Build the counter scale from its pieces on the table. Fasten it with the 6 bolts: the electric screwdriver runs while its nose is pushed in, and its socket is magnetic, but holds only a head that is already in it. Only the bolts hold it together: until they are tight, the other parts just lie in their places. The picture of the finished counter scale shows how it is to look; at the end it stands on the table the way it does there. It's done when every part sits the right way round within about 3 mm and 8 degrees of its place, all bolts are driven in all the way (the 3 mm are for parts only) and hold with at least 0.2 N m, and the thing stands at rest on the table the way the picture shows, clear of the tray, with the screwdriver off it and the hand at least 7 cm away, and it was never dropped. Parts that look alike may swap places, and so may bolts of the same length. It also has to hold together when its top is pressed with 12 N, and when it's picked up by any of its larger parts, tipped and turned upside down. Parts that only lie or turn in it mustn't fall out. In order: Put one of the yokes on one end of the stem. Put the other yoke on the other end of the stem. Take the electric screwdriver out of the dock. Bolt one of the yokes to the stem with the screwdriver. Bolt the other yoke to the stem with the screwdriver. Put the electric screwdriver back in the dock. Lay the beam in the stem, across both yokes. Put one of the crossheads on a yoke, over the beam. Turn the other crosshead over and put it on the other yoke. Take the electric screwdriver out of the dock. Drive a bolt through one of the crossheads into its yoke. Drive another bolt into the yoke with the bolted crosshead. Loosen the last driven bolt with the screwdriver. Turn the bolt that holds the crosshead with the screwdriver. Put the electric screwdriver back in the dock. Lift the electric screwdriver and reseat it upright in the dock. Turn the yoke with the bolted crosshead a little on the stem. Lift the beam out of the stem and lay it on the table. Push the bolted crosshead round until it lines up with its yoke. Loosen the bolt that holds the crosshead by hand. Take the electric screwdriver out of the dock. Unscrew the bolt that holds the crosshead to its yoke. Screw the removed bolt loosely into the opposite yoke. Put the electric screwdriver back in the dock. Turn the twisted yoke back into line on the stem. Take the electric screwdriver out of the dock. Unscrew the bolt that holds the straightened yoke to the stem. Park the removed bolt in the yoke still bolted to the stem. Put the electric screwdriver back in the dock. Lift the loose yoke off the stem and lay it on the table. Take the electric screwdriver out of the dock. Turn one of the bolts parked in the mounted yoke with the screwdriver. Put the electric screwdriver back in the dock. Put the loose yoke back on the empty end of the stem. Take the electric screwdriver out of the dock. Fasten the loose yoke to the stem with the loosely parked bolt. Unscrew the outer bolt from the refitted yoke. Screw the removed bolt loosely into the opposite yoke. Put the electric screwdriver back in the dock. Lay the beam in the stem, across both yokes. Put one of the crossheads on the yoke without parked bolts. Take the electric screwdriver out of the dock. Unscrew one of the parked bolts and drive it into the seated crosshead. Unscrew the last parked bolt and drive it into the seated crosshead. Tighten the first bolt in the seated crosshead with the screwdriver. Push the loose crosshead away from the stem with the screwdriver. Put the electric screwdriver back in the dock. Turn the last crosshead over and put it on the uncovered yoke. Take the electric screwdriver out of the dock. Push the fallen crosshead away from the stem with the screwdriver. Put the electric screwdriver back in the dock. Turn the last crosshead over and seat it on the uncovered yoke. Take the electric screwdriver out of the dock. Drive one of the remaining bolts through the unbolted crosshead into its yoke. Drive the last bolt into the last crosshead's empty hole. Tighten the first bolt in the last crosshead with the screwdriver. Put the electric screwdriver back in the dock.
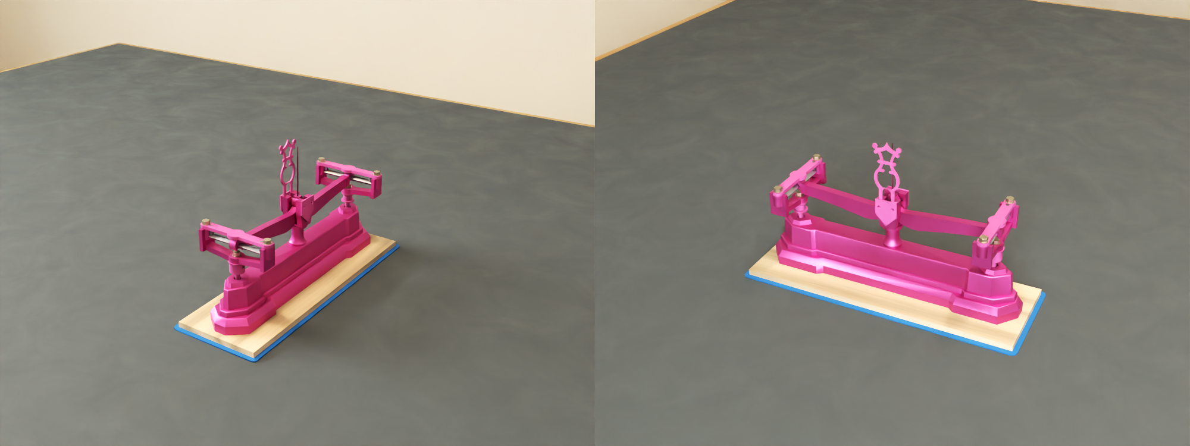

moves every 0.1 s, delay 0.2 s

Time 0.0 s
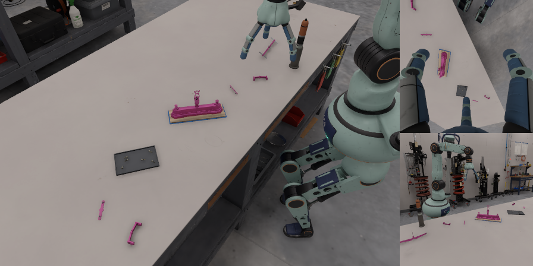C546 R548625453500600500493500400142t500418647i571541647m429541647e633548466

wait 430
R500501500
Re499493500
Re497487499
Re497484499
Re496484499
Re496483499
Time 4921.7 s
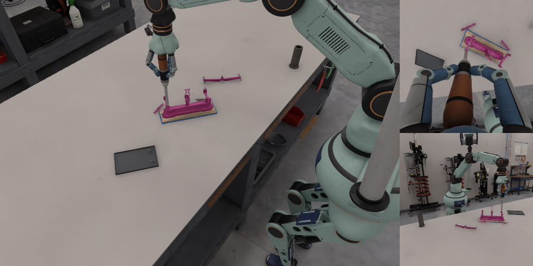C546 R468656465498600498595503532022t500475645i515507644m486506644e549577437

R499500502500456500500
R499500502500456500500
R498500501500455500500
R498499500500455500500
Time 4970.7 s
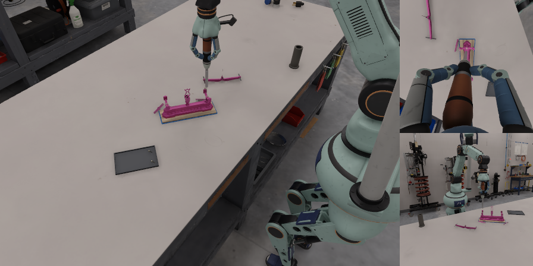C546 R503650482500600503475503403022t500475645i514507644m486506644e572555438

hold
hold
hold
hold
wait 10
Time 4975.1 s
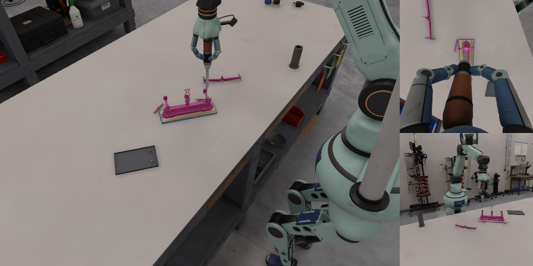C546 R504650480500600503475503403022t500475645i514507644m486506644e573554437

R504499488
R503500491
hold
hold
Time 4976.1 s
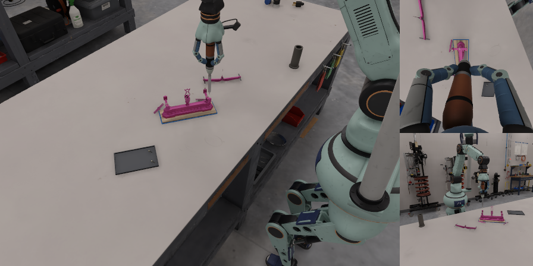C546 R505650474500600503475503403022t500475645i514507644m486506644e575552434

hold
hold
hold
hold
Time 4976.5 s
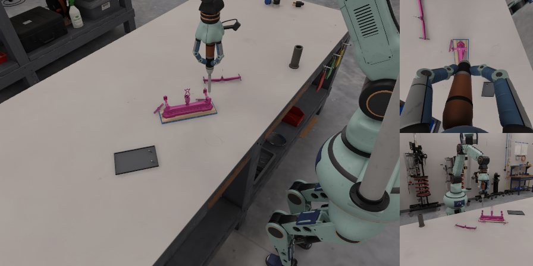C546 R505650474500600503475503403022t500475645i514507644m486506644e575552434

hold
hold
hold
hold
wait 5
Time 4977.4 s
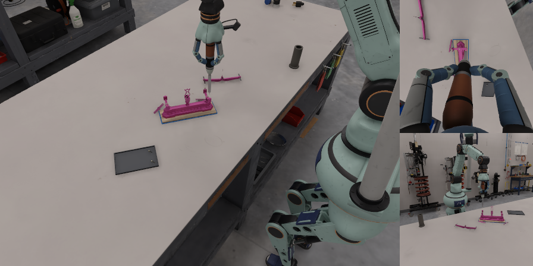C546 R505650474500600503475503403022t500475645i514507644m486506644e575552434

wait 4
R500500500
R500501501
R500503501
R500504500
R500505499
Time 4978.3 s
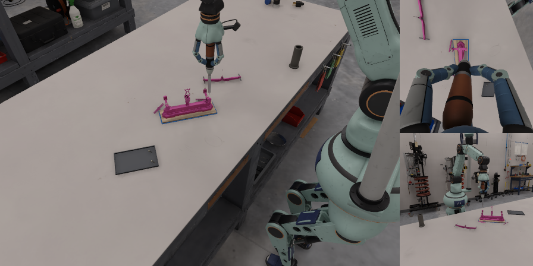C546 R505650474500600503475503403022t500475645i514507644m486506644e575552434

R500505500
R500505500
R500504500
R500504500
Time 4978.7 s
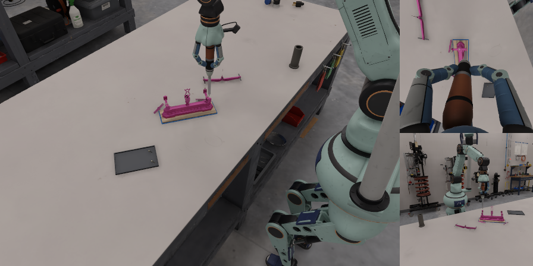C546 R505653475500600503475503403022t500475645i514507644m486506644e574553435

R501504500
R501503500
R500502500
R500502500
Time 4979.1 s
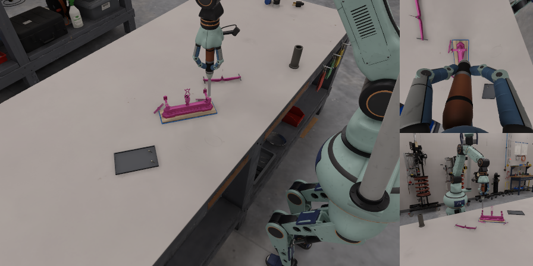C546 R505655474500600503475503403022t500475645i514507644m486506644e574553435

hold
hold
hold
hold
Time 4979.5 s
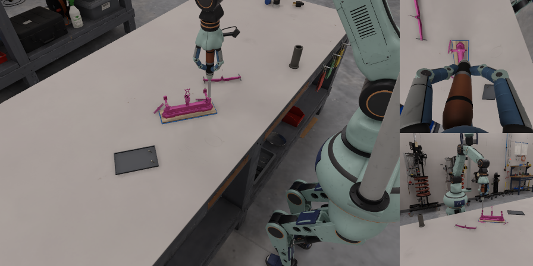C546 R505656475500600503475503403022t500475645i514507644m486506644e573554435

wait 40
R500497500
Ri476481480
R501498500
hold
R501500500
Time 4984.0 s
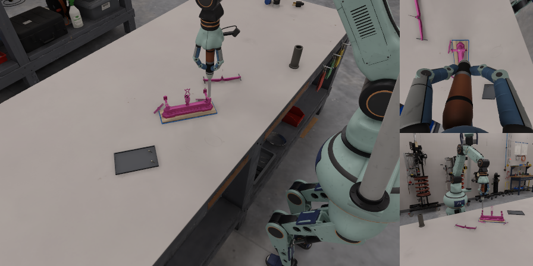C546 R505655475500600503475503403022t500475645i514507644m486506644e574554435

R500501500
R500502500
R500502500
R500502499
R500499500
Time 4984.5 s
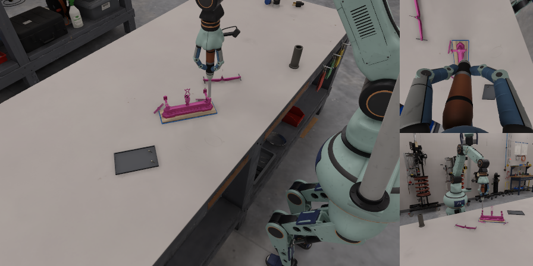C546 R506656475500600503475503403022t500475645i514507644m486506644e573554435

R500499500
hold
hold
hold
hold
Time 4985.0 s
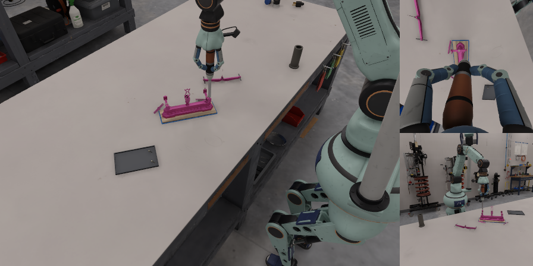C546 R506656475500600503475503403022t500475645i514507644m486506644e573554435

hold
hold
hold
hold
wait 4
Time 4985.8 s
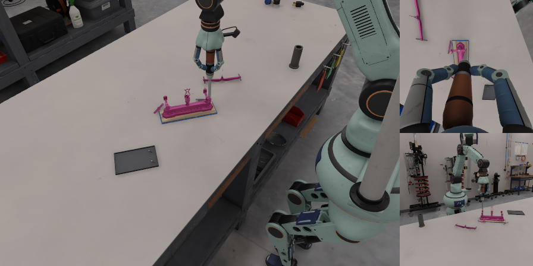C546 R506656475500600503475503403022t500475645i514507644m486506644e573554435

hold
hold
hold
hold
Ri477480480m523482481
hold
hold
hold
Rm522481481
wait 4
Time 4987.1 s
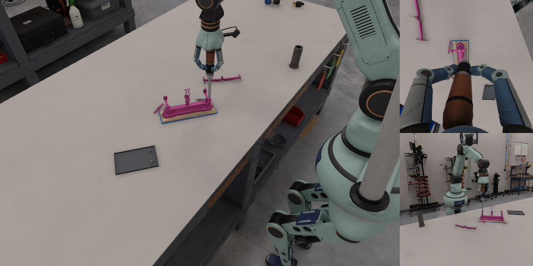C546 R506656475500600503475503403022t500475645i514507644m486506644e573554435

hold
hold
Ri476481480
hold
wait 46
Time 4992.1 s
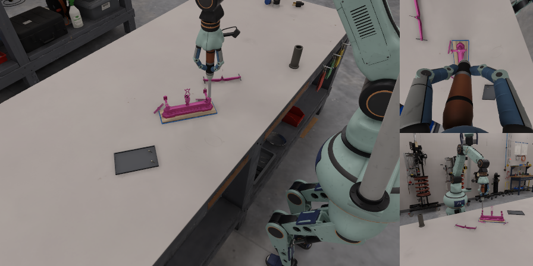C546 R506656475500600503475503403022t500475645i514507644m486506644e573554435

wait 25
Rm522480481
hold
hold
hold
R500501500
R500503500
R500506500
R500508500
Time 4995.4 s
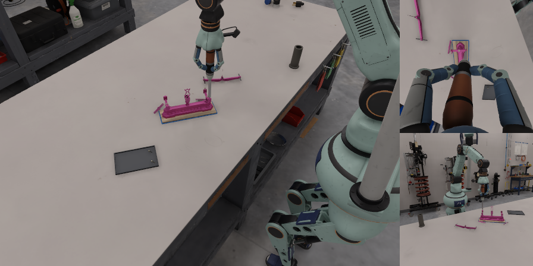C546 R505656475500600503475503403022t500475645i514507644m486506644e573554435

Ri476481481
hold
hold
hold
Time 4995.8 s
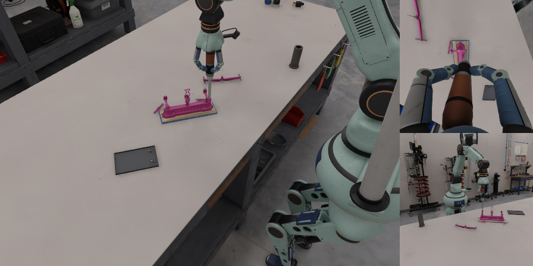C546 R506657475500600504475503403021t500475645i514507644m486506643e573554435

R500501500
R500499500
R500498500
R500499500
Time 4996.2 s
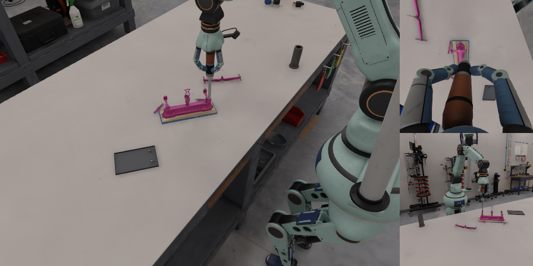C546 R506657475500600503475503403022t500475645i514507644m486506643e573554435

hold
hold
hold
hold
hold
Rm522481481
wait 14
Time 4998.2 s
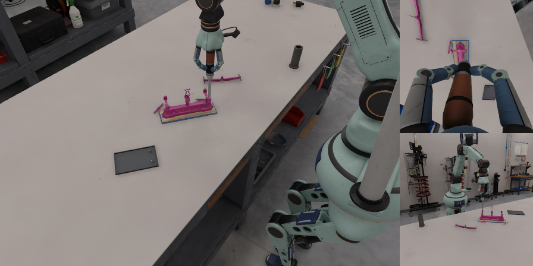C546 R506656475500600503475503403022t500475645i514507644m486506644e573554435

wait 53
R500499500
R500498500
R500496500
R500492500t500530482
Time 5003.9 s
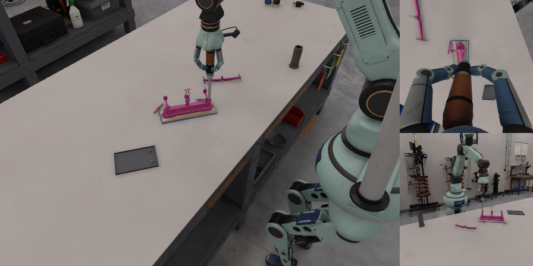C546 R506656475500600503475503403022t500475645i514507644m486506644e573554435

R501489500
R501488500
R500488500
R500490499
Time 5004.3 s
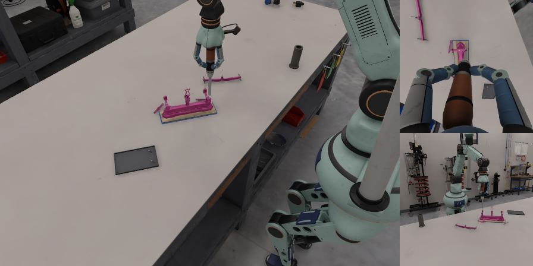C546 R506653475500600503475503403022t500475645i514507644m486506644e574553435

R500492499
R500495500
R500497500m522481482
hold
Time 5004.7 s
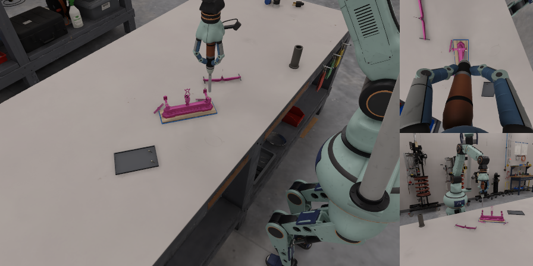C546 R506649474500600503475503403022t500475645i514507644m486506644e576552434

hold
hold
hold
hold
hold
hold
hold
hold
hold
hold
hold
hold
hold
hold
hold
hold
hold
hold
hold
hold
hold
hold
hold
hold
Ri476481480
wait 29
Rt500530483
hold
hold
R500496500
R501493500
R503489502
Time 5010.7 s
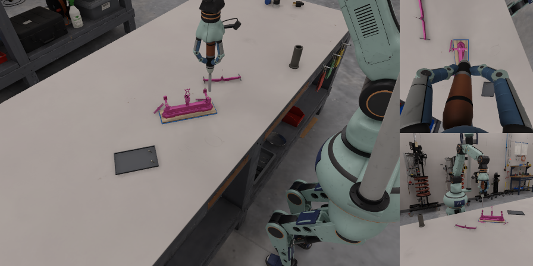C546 R506649474500600503475503403022t500475645i514507644m486506644e576552434

R505485504499501500500
R511482510499503500500
R518482518500505500500
R527484524499507499500
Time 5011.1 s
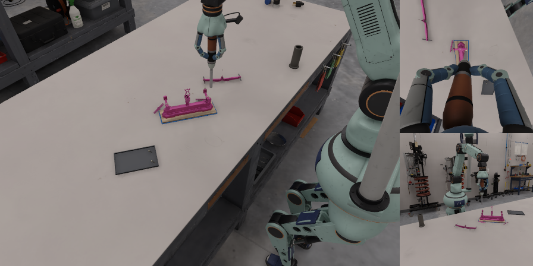C546 R508643477500600502473502404022t500475645i514507644m486506644e579550433

R534488529499509499500
R538492533499511499500
R539495534500511498500
R539496535500511498500
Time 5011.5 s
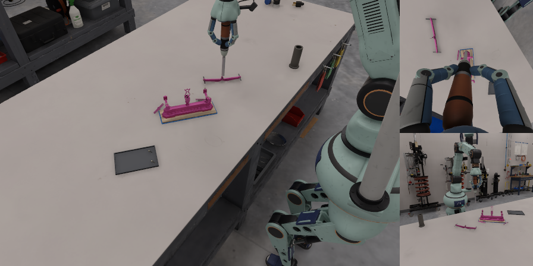C546 R522638489501600501461501408022t500475645i514507644m486506644e585548436

R540497535500511498500
R540497535501512498500
R538498534501512499500
R539499533501511499500m522480481
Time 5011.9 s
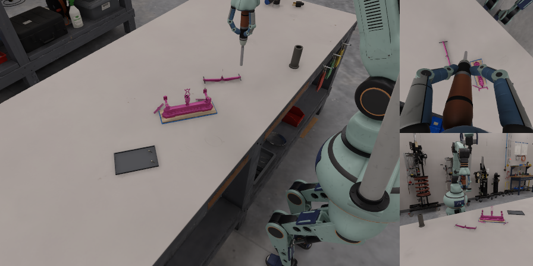C546 R537637503503600500447501415022t500475645i514507644m486506644e589547439

R539501532501511499500
R539503532501511499500
R540503533501511499500
R540501534501511499500
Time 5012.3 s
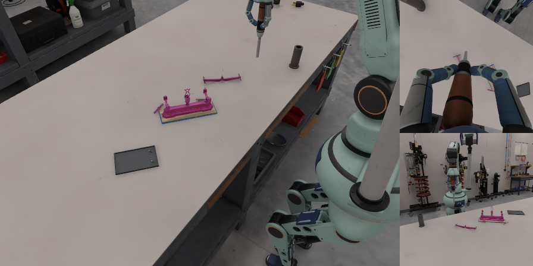C546 R557637519504600500432502427022t500475645i514507644m486506644e593549446

R540501534501511499500
R541501534501510499500
R541502533502510499500
R541503532502509500500
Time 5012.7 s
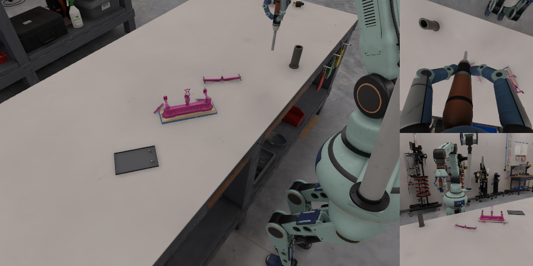C546 R572638533504600500422503438022t500475645i514507644m486506644e596551452

R540504532502509500500
R541506531502509500500
R541506529501508500500
R537506527501507501500
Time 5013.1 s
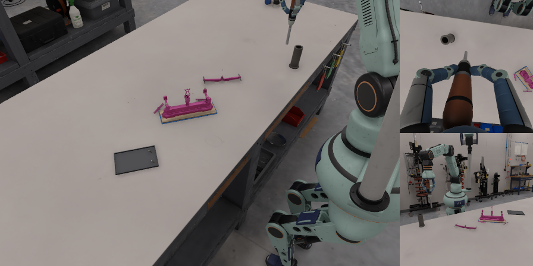C546 R592640549504600501413504451022t500475645i514507644m486506644e603558464

R531506523501506501500
R522505516501504500500
R513504510501502500500
R507502505500501500500
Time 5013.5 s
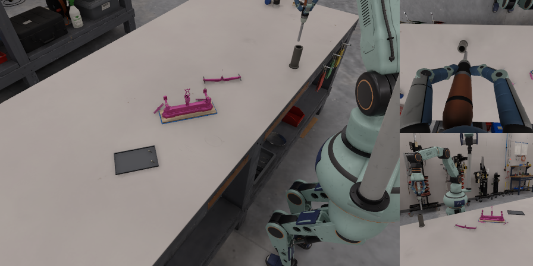C546 R606643559503600501409503459022t500475645i514507644m486506644e608564473

R502500502
hold
hold
hold
